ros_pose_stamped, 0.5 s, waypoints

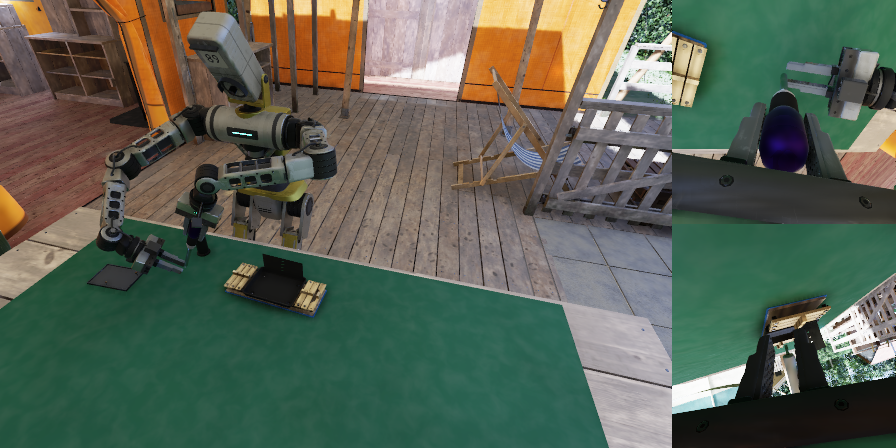R 477 -62 89, -30 76 -58, -95 -29 12, 20. L 469 22 235, 2 -42 -91, 20 -89 41, 35. Base. Camera 1111 638 852, -78 -23 -59, -30 95 2
right_pose: {position: {x: 0.4774, y: -0.0624, z: 0.0889}, orientation: {x: -0.698, y: 0.550, z: 0.398, w: 0.228}}
right_gripper: {position: 0.0197}
left_pose: {position: {x: 0.4692, y: 0.0220, z: 0.2355}, orientation: {x: 0.972, y: 0.100, z: -0.011, w: 0.213}}
left_gripper: {position: 0.0346}
base: {forward: 0.0000, left: 0.0000, turn_left: 0.000}

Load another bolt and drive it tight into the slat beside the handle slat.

right_pose: {position: {x: 0.5016, y: -0.1398, z: 0.1126}, orientation: {x: -0.651, y: 0.676, z: 0.318, w: 0.134}}
right_gripper: {position: 0.0107}
left_pose: {position: {x: 0.4471, y: 0.0936, z: 0.2731}, orientation: {x: 0.982, y: 0.101, z: -0.009, w: 0.161}}
left_gripper: {position: 0.0000}
base: {forward: -0.0002, left: 0.0000, turn_left: 0.000}
